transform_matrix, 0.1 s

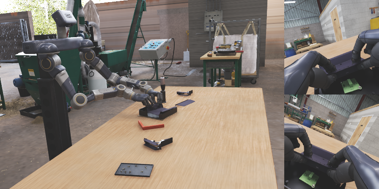R 628 86 61, 50 20 -84, 87 -16 47, 0, tips 14 41 124, 23 52 125, 6 52 124, -10 43 56, -22 41 51. L 648 167 54, 32 -56 -77, -87 16 -47, 0, tips 16 -42 124, 24 -53 125, 8 -52 125, -10 -43 56, -22 -42 51. Base. Camera 1258 -1576 580, -37 90 -23, 93 37 -6
right matrix: 0.039 0.867 0.497 0.628 0.967 -0.158 0.201 0.086 0.253 0.473 -0.844 0.061; gripper: 0.000; thumb: 0.014 0.041 0.124; index: 0.023 0.052 0.125; middle: 0.006 0.052 0.124; ring: -0.010 0.043 0.056; little: -0.022 0.041 0.051
left matrix: -0.386 -0.866 0.317 0.648 -0.816 0.160 -0.556 0.167 0.431 -0.473 -0.768 0.054; gripper: 0.000; thumb: 0.016 -0.042 0.124; index: 0.024 -0.053 0.125; middle: 0.008 -0.052 0.125; ring: -0.010 -0.043 0.056; little: -0.022 -0.042 0.051
base: 0.000 0.000 0.000

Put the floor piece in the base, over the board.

right matrix: 0.055 0.865 0.499 0.627 0.966 -0.172 0.191 0.089 0.251 0.472 -0.845 0.062; thumb: 0.017 0.067 0.112; index: 0.020 0.038 0.119; middle: 0.005 0.040 0.117; little: -0.021 0.041 0.051
left matrix: -0.399 -0.864 0.308 0.647 -0.809 0.174 -0.562 0.169 0.432 -0.473 -0.768 0.054; thumb: 0.017 -0.067 0.111; index: 0.019 -0.035 0.117; middle: 0.005 -0.041 0.120; little: -0.021 -0.041 0.052
